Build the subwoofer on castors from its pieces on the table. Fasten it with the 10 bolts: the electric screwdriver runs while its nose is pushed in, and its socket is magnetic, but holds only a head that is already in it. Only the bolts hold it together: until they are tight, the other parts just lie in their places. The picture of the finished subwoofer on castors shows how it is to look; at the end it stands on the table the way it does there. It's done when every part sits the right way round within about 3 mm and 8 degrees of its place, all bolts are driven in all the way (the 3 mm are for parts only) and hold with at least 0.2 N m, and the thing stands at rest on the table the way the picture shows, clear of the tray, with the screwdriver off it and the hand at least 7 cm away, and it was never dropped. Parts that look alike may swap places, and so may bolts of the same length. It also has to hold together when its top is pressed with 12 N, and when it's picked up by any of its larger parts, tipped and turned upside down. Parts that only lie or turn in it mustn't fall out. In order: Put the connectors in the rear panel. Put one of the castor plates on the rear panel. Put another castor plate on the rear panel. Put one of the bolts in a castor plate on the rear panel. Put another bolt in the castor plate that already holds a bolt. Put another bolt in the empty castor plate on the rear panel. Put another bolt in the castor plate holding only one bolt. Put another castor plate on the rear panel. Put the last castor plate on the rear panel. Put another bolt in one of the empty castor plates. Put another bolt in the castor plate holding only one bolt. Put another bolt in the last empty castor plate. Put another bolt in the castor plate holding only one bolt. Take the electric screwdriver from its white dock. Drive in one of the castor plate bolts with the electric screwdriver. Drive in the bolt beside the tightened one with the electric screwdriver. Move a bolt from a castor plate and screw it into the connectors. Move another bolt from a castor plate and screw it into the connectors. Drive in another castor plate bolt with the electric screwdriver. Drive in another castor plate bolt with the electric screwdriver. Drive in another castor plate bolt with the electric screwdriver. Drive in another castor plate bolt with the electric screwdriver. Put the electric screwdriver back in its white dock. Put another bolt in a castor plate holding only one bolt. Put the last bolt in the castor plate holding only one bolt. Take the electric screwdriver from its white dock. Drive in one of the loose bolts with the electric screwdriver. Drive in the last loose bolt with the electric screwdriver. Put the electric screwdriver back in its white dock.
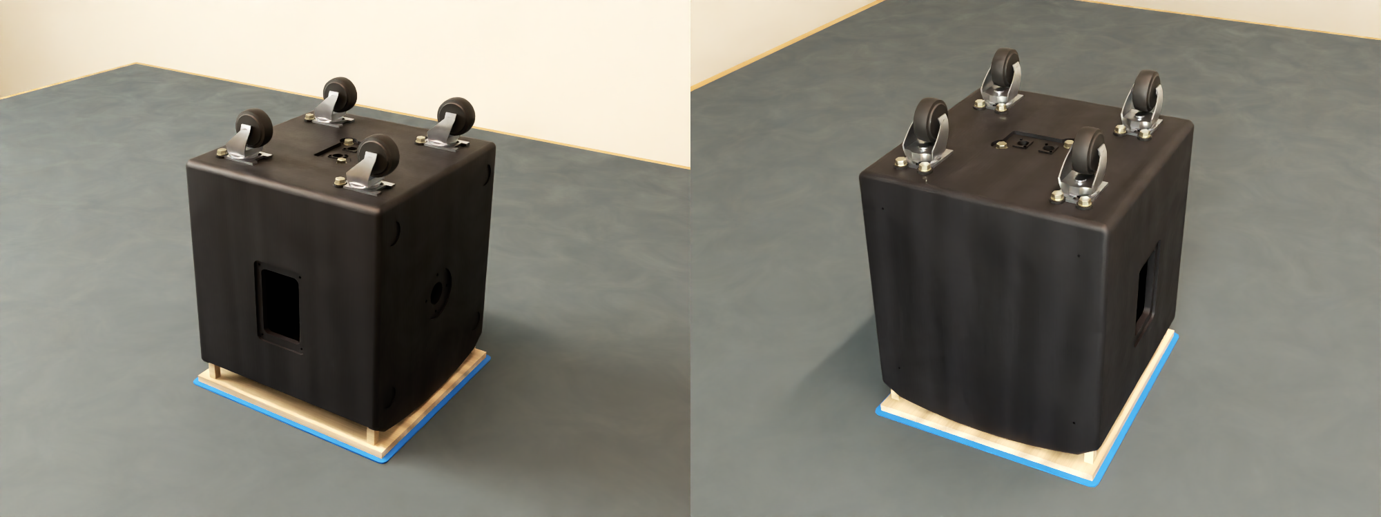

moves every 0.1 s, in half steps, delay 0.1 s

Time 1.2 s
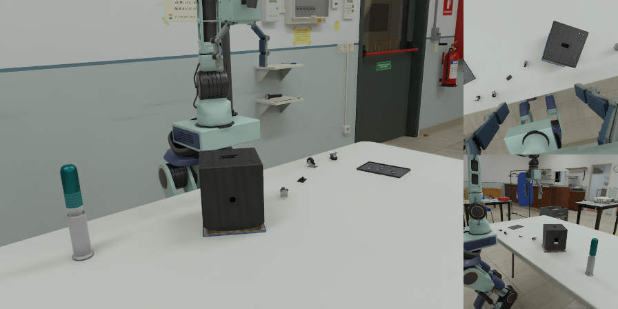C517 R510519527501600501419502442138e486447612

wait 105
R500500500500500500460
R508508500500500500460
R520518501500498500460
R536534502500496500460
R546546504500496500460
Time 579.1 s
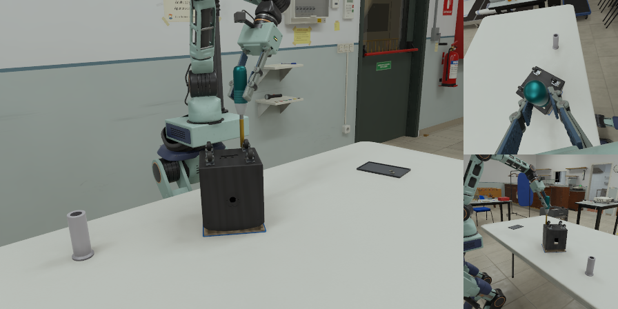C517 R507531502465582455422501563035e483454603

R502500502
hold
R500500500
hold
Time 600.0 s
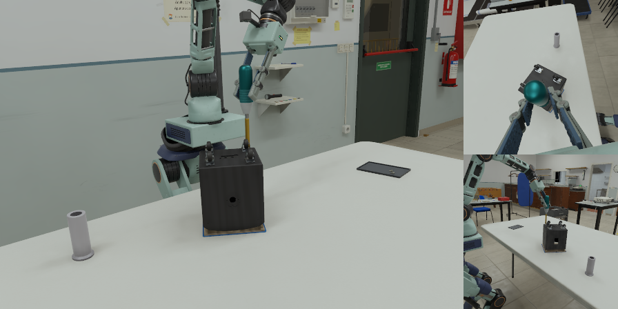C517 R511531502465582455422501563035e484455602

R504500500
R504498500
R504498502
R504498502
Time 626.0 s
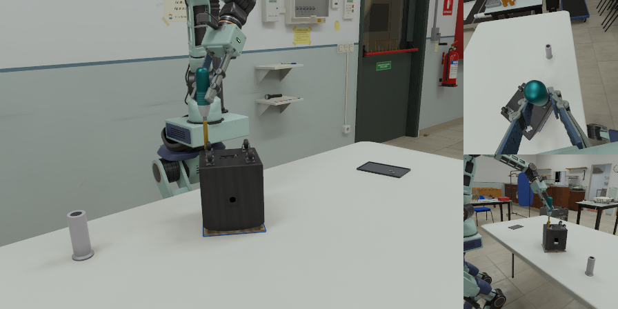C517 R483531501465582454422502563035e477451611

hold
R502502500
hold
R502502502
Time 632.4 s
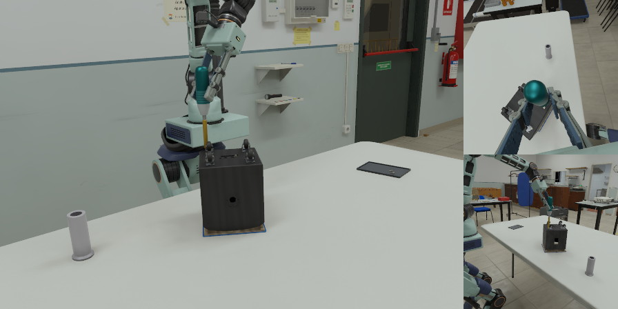C517 R483530501465582455422501563035e477451611

hold
hold
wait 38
R500486502
R500470504
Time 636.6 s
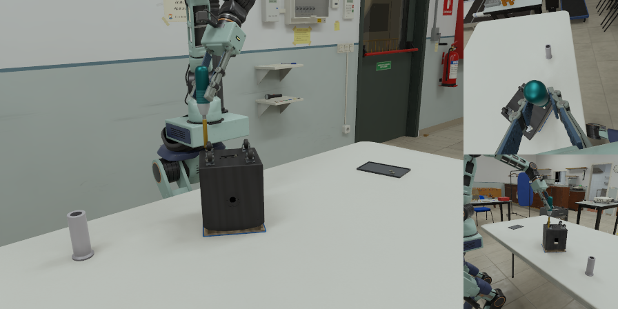C517 R483529501465582455422501563035e477451611

R506456498
R513454483
R526468463
R535488448
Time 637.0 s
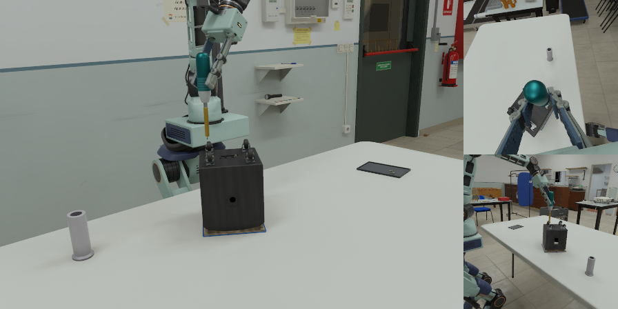C517 R485521498465582455422501563035e477451611

R537502442
R535512444
R524522461
R513534479
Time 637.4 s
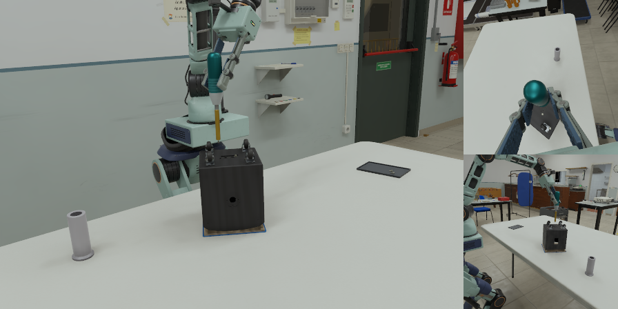C517 R493523486465582456422501563035e480457595

R504532492
R502526498
R500516500
hold
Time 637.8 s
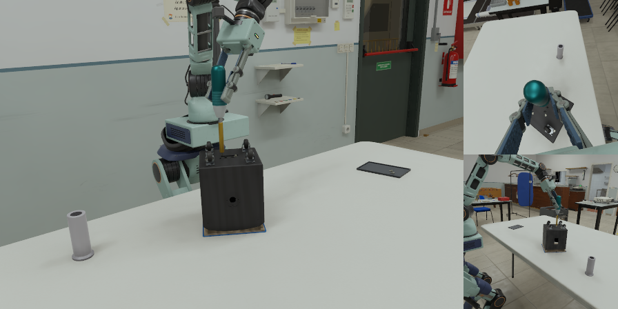C517 R494529485465582455422501563035e480458593

hold
hold
hold
hold
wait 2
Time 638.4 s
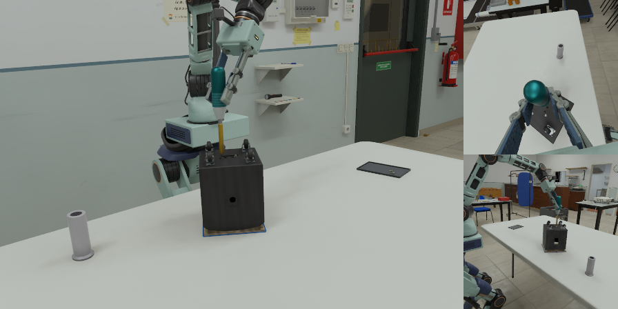C517 R494529485465582455422501563035e480458593

hold
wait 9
R500500500
R500504498
R500506498
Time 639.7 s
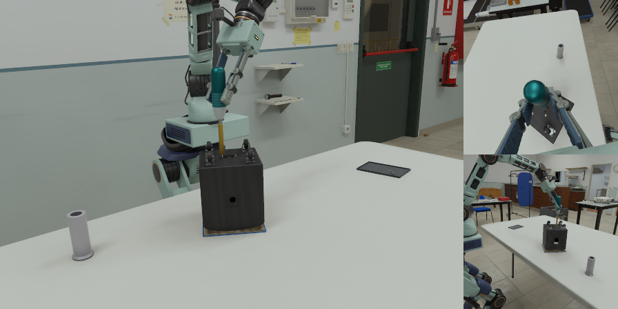C517 R494530484465582455422501563035e480458593

R500504500
hold
R500500502
hold
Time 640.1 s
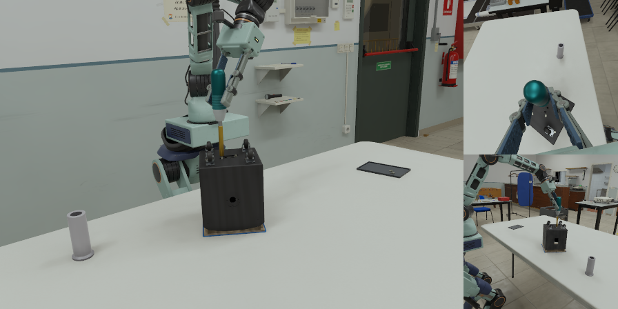C517 R494531484465582455422501563035e480459593

R500502500
hold
R500502500
hold
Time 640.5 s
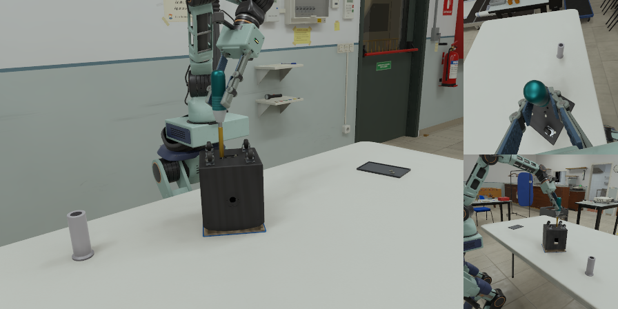C517 R494532484465582455422501563035e480459592

R500502502
hold
R500500500
R500500500
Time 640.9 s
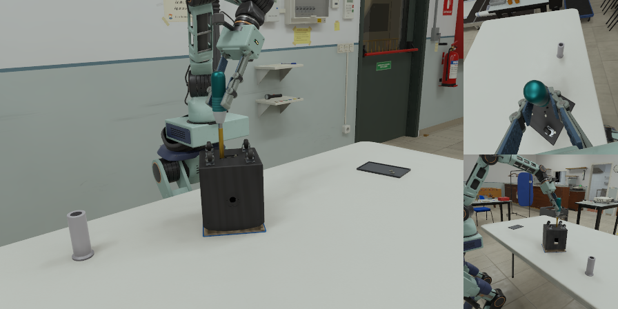C517 R494532484465582455422501563035e480459592

hold
R500502500
hold
R500498500
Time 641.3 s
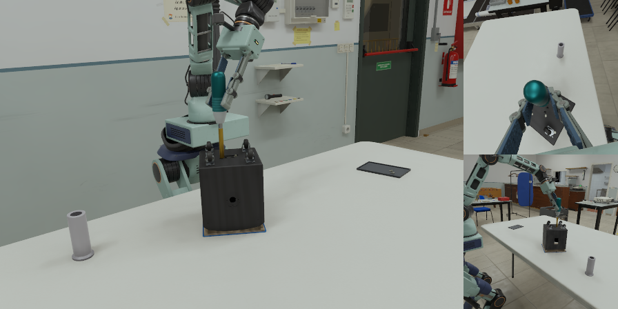C517 R494532484465582455422501563035e480459592

hold
hold
hold
hold
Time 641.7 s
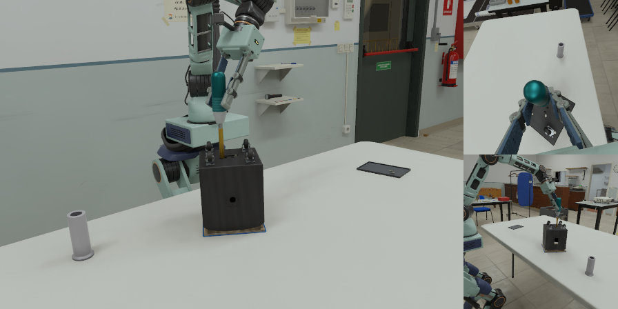C517 R494532484465582455422501563035e480459592

hold
hold
hold
hold
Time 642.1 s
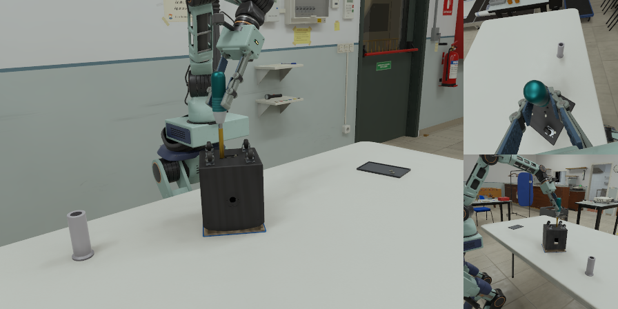C517 R494532484465582455422501563035e480459592

hold
hold
R500500502
R500502502
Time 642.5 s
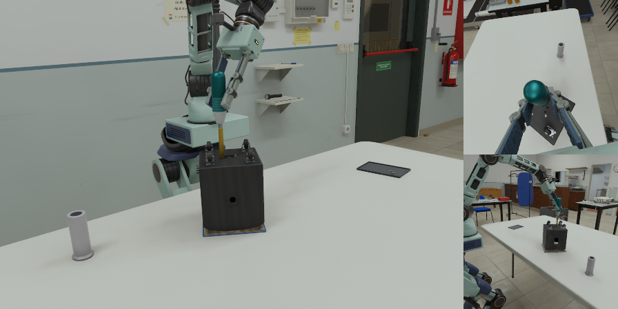C517 R494532484465582455422501563035e480459592

R500506500
R500508500
R500510500
R500512500
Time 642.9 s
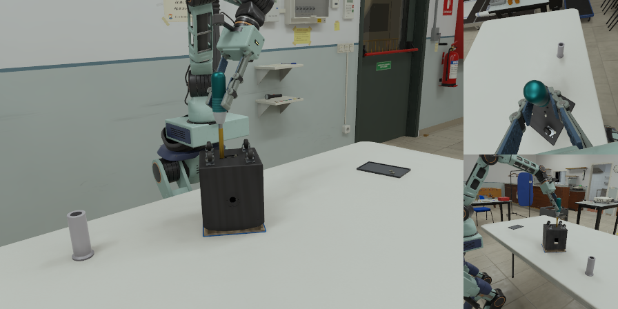C517 R494533484465582455422501563035e480459592

hold
R498510498
hold
hold
